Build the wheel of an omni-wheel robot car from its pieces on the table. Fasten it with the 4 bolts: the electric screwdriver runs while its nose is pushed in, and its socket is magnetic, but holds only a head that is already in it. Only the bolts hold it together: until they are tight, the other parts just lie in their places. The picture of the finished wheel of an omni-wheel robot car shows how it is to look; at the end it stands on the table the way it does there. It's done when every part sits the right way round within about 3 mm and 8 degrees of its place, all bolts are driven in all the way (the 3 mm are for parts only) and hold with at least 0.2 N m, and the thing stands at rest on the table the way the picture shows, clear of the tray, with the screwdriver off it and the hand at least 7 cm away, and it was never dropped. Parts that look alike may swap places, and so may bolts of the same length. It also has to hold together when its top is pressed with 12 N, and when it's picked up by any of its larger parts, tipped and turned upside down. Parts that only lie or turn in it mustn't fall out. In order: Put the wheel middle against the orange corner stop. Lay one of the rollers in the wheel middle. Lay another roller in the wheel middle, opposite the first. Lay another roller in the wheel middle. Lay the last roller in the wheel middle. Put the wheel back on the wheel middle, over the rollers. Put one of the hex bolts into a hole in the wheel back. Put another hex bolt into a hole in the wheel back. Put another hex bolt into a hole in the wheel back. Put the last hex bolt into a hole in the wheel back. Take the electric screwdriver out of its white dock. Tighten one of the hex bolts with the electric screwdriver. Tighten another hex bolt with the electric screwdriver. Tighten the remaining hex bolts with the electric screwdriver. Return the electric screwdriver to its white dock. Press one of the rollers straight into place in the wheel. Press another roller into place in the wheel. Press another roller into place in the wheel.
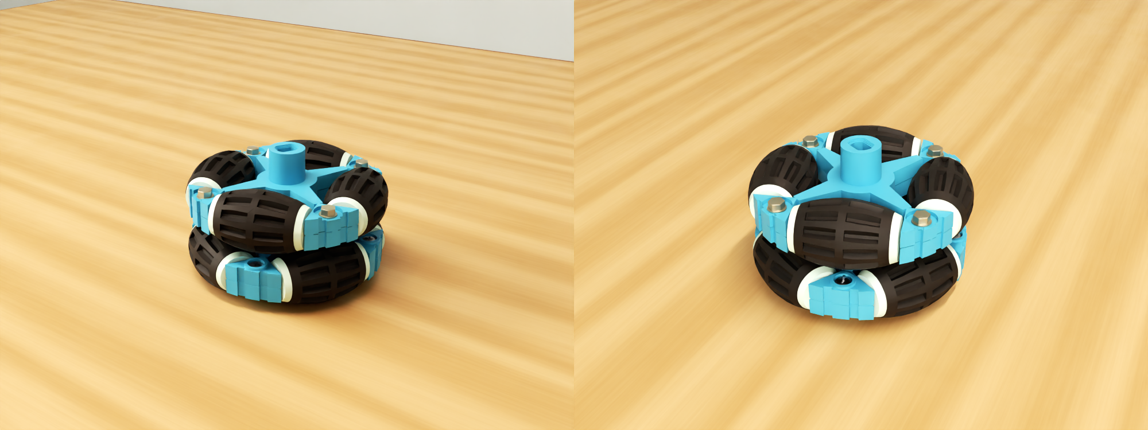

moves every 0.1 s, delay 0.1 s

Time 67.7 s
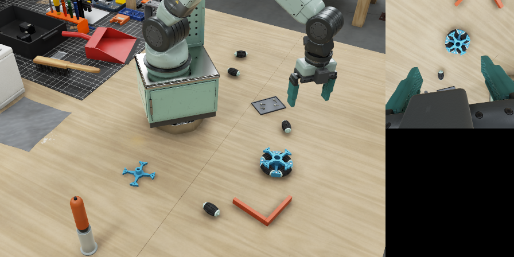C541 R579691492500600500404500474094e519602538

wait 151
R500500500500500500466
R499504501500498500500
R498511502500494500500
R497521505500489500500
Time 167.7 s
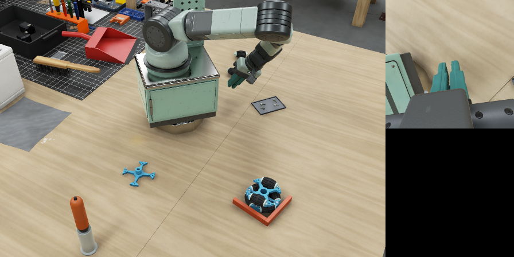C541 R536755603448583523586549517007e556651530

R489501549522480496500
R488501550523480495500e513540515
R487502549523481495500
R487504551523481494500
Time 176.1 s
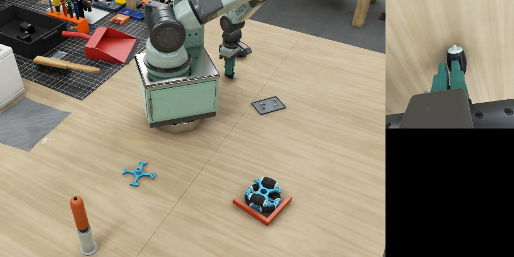C541 R539764635501600500558499582007e560641590

R499495499499499500537
R502493503
R504495507500500500500
R504497507
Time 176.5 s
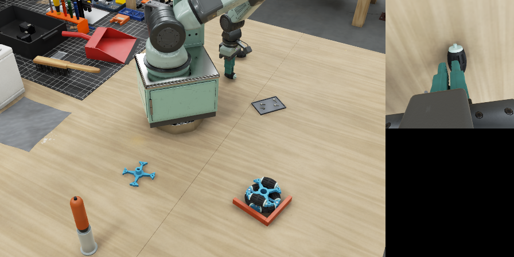C541 R539763635501600500557500582014e559640590

R503499505
hold
R501500501
hold
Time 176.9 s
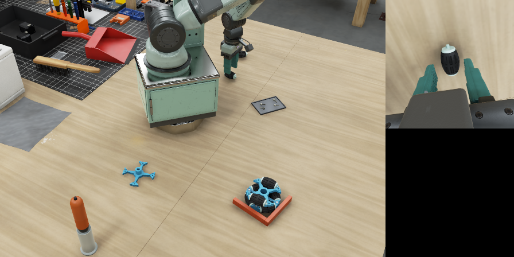C541 R540762637500600500557500582044e559640590

hold
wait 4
R500503500500501500500
R500510500500503500500
R500515500500503500500
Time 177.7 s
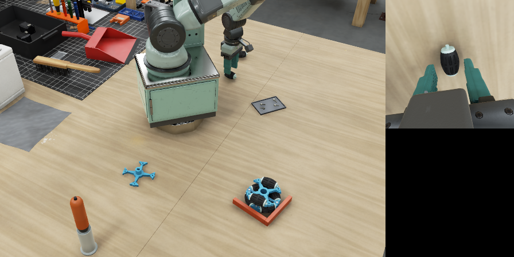C541 R540763637501600500558500581044e559640590

R500517500500502500500
R501513500500501500484
R500507500
hold
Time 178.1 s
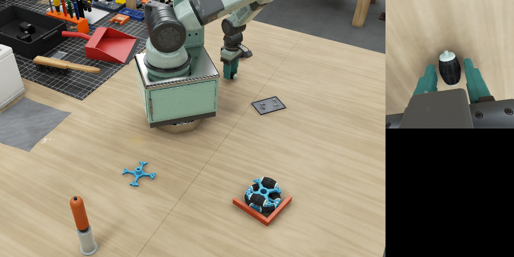C541 R540769637500600500561500580039e561645592

hold
hold
R500500500500500500495
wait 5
Re497496505
hold
hold
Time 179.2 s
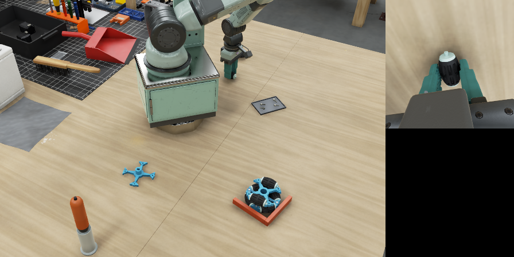C541 R540769637500600500561500580032e561645593

hold
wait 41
R500495499
R500487498
R504479492500502501500
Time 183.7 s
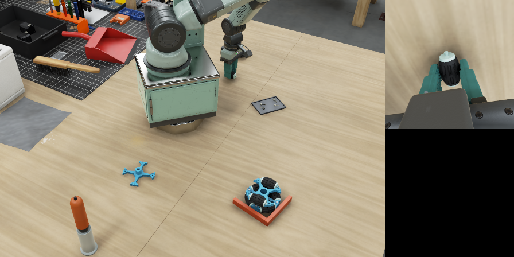C541 R540768637500600500561500580032e560644593

R512474482501506502500
R520478470502509503500
R524489460502512503500
R524496453501513504500
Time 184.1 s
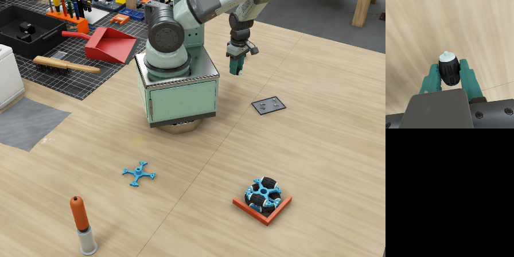C541 R546758627498600502568500573032e559635582

R523496451501513504500
R521495448501513504500
R517495449501513504500
R513497447501513504500
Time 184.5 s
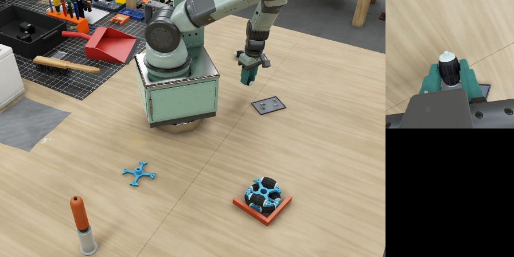C541 R555757606492600505581503559032e557632560

R507498447501512503500
R504498445500511503500
R504498446500511504500e479502450
R503498446500512504500
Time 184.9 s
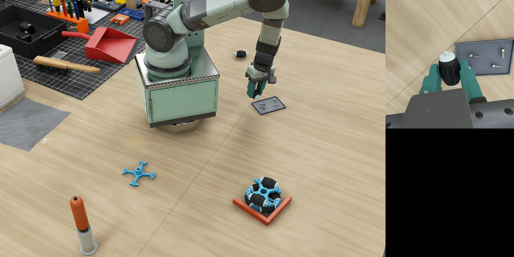C541 R558756583488599508590507544032e550630539

R501498445500512504500
R499498445500512505500
R496498447500513505500
R493498449500513505500
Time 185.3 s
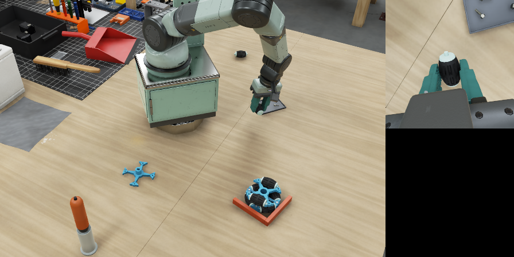C541 R558755560483598511595513527032e538631519

R492498446499513505500
R493498447499513505500
R495498444499513506500
R498497444499513506500
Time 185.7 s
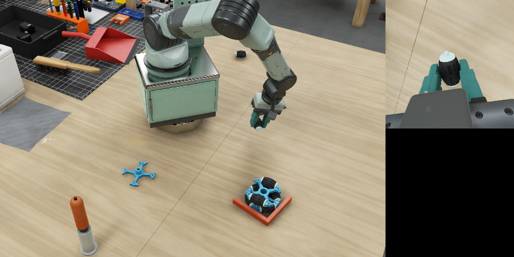C541 R555754540479597514598519510032e526632506

R501496446499513506500
R504495446498513506500
R506495447498512506500
R508496446498512506500e493516488
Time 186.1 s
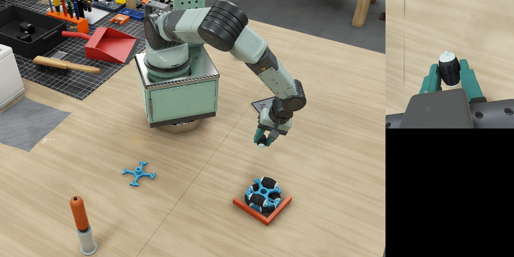C541 R556752513473595517595529488032e517636499

R508497447498512505500
R509498445498513506500
R509499446497512506500
R508499448497512506500
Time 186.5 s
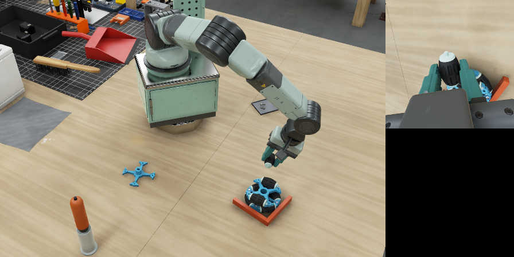C541 R559750490468593521588537470032e516644494

R508497446497512506500
R505502452497511506500
R502512461497509505500
R499519474498506504500
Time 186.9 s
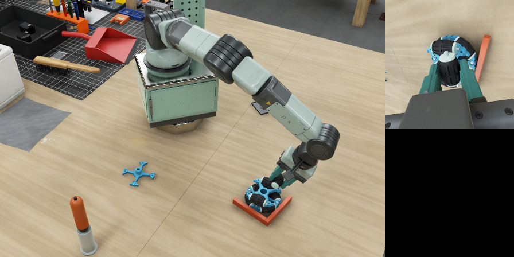C541 R562750471465591523579542456032e521656492

R497519490
R498515498
R499507500
R500502500
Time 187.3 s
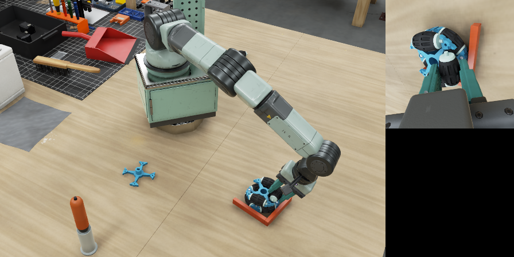C541 R561758464463590524575544451032e524666492

hold
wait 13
R500501501
R499502503
R499504503
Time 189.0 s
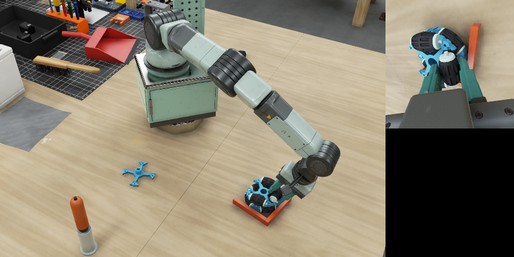C541 R561758464463590523575544451032e524667492

R500505501
R500507500
R500508500
R500506500
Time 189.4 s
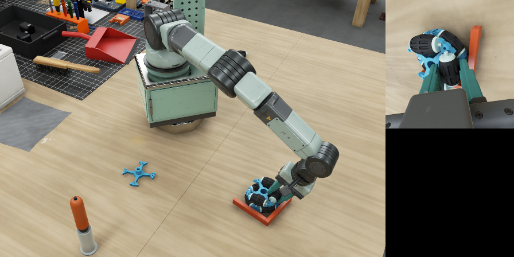C541 R560760465462590523575544452032e524667492

hold
hold
hold
hold
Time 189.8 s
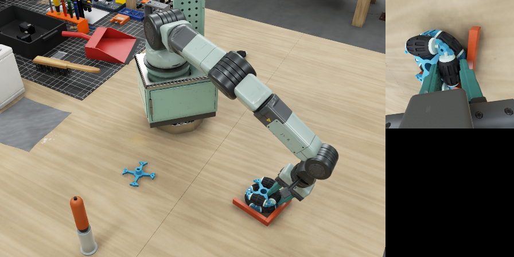C541 R560761465463590523575544452032e525668492

hold
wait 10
R500501501500501500514
R500501501500501500508
hold
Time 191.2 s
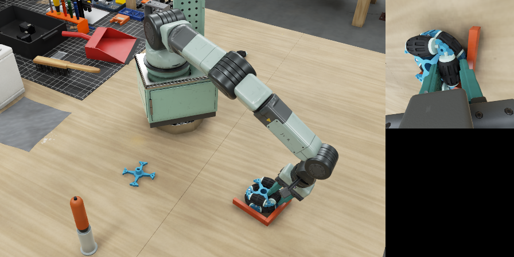C541 R560761465463590523575544451036e525668492

hold
hold
hold
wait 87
R501498499
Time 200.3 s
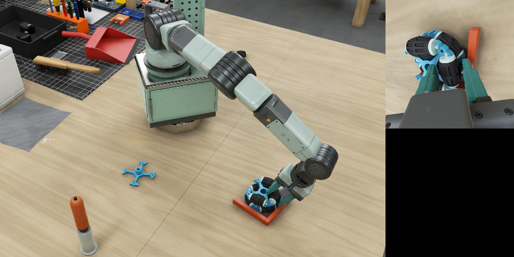C541 R560762465463590524575544451040e525669492

R503493498
R505485498
R504476498
R502472503501498500469
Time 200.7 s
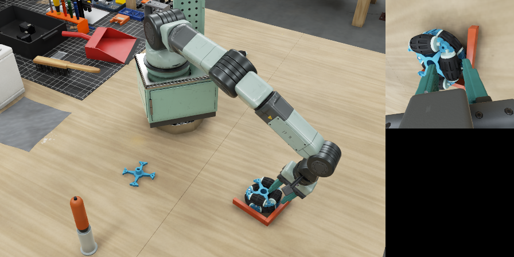C541 R562757464463590523575544451040e525667492

R498475517502495500500
R495483532503491500500
R495492543504487499500
R495499549504485499500
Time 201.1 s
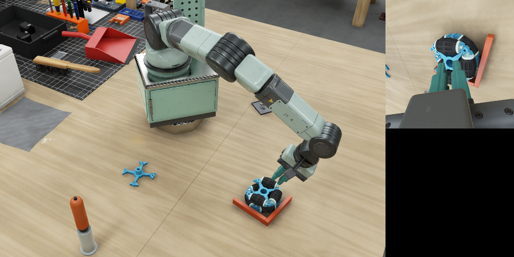C541 R561748473461589522580545460007e523656493

R493502553505485500500
R492501554505485500500
R492502555506484500500
R494503555506484501500
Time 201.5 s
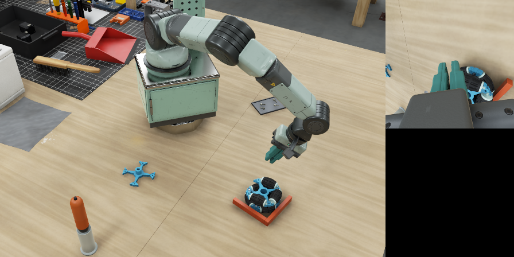C541 R558749496457588519587546482007e522645497

R495503554506485501500
R496503552506486500500
R496502551506486501500
R495502551506485501500
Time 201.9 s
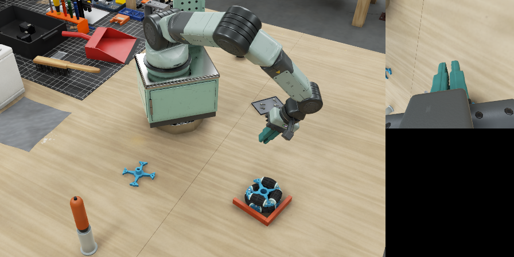C541 R556750519452586516588547506007e527641502

R493502553507485501500
R492502551507486501500
R492502554507485501500
R492502555507485501500
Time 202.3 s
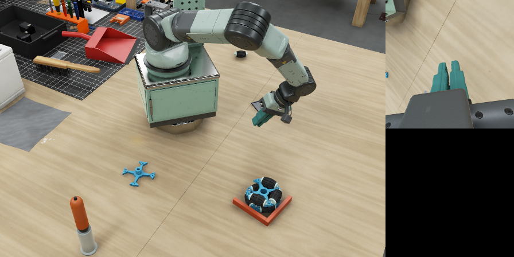C541 R554751538448585513584547527007e534641507

R493501554507486502500
R494500551507486502500
R494501552508486502500
R494503554508486501500
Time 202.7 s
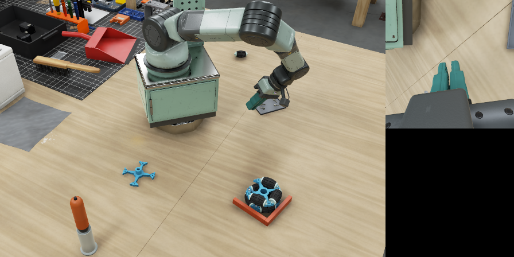C541 R550751564443582509573545552007e544644516

R493503555508486502500
R493502555508486502500
R493503555508487502500
R494504555508487502500
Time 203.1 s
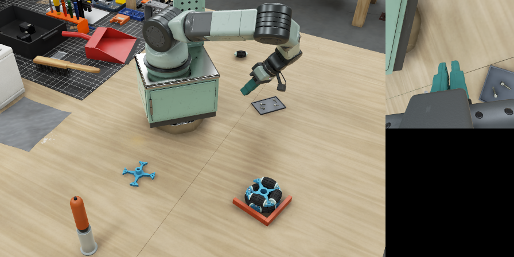C541 R548752584440580506561540568007e555651528

R495504552509486502500
R495504551509486502500
R495502550509487503500e515525535
R495501552509487503500
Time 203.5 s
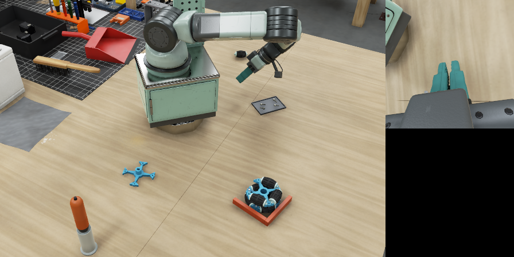C541 R545754610436577503542532585007e564660543

R494501554509487503500
R493502555509488503500
R492503556509488503500
R493504554509487503500
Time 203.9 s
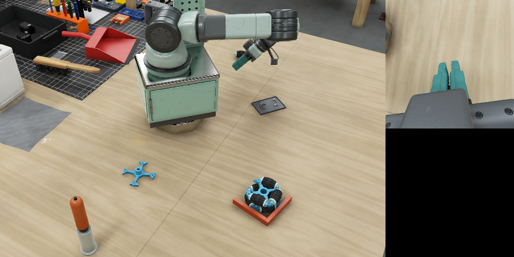C541 R543755630432574501525522594007e569670562

R492504555510487503500
R493505553510488503500
R494506552510489503500
R496509546509490503500
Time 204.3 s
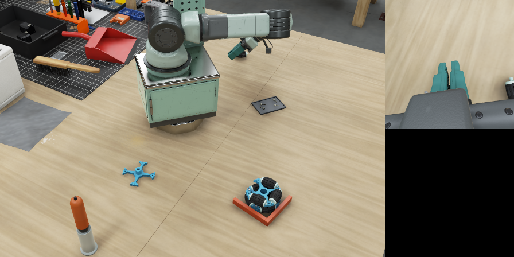C541 R540757656429570497503508600007e569680583

R497518532506493502500
R497525520504496501500e490527523
R499524508
R500518502501500500500
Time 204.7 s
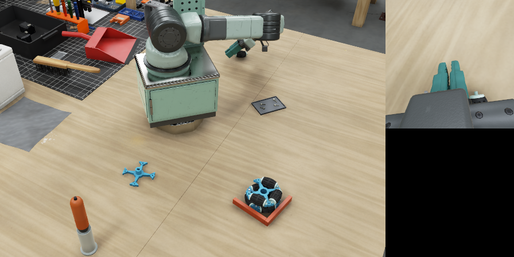C541 R539765669427568496494500600007e564690599

R501509500500500500500
R500503500
hold
hold
hold
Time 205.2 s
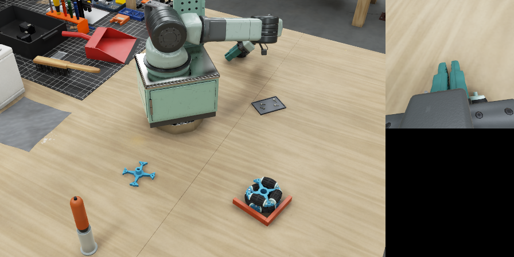C541 R539768669427568496494500600007e563694600

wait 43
Re500505498
Re499511496
Re499513494
R501495500500501499500
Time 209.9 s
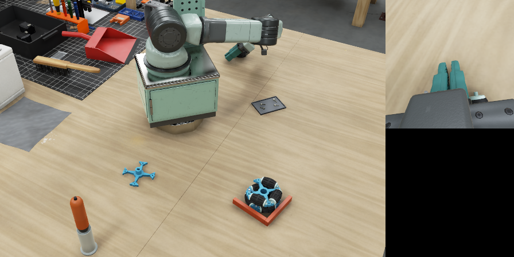C541 R539768669427568496494500600007e563696599

R501487500498502498500
R503483503494506495500
R506486504489512491500
R508487505486517487500
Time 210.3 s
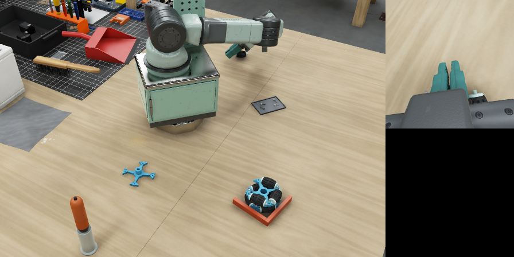C541 R539764669429571496498504600007e564694598

R509488505485520485500
R509488506485521485500
R510489506486522486500
R510489506487523486500
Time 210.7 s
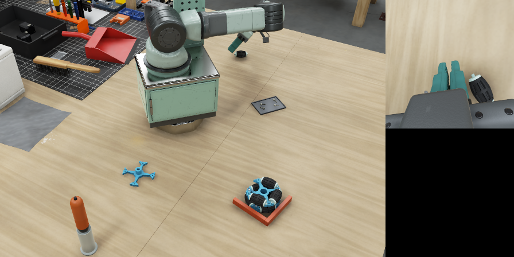C541 R543759672444583497528522593007e565679599

R510490505489523486500
R510491506490523485500
R510492506491524486500
R510492506493525486500
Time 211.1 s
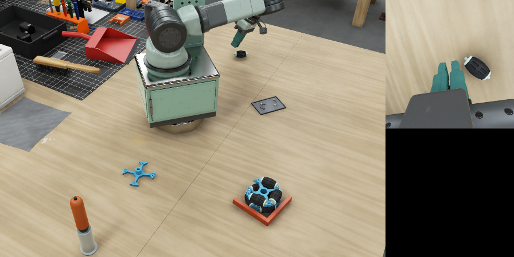C541 R547754674462592498562527573007e563665602

R511494504494525486500
R510495504495526486500
R510496505496526486500
R510496506498526486500
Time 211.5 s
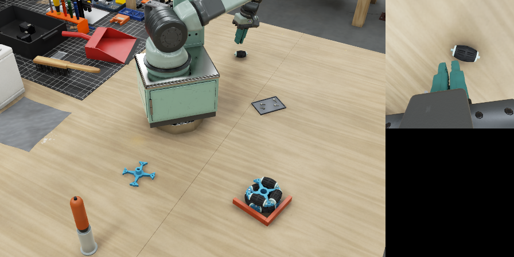C541 R551752676481598500589517542007e558652607

R510498506499526487500e484479515
R510499505500527487500e488487512
R511500504501526487500e494495507
R511501504503526486500e498500504
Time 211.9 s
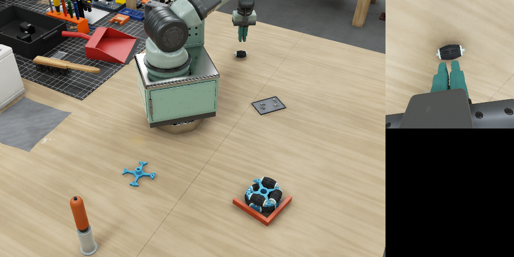C541 R556751679501600501600499504007e552643613

R510503505505526486500e500505503
R510504504506526487500e502509503
R510505505507526487500e504514503
R510506505508526487500e504515504
